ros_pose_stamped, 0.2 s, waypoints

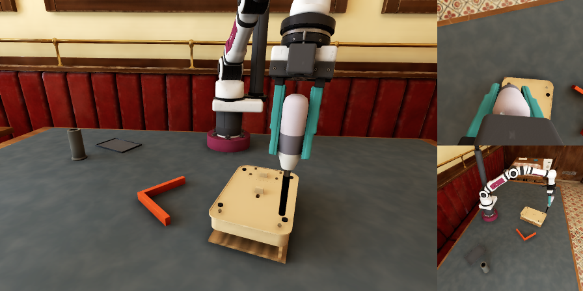R 570 97 209, 23 -7 -97, -30 -95 0, 33. Camera 898 12 334, -93 -5 -35, -6 100 1
pose: {position: {x: 0.5705, y: 0.0971, z: 0.2095}, orientation: {x: 0.981, y: -0.150, z: 0.120, w: 0.018}}
gripper: {position: 0.0332}

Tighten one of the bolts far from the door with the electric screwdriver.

pose: {position: {x: 0.5702, y: 0.0974, z: 0.2102}, orientation: {x: 0.981, y: -0.150, z: 0.120, w: 0.018}}
gripper: {position: 0.0000}
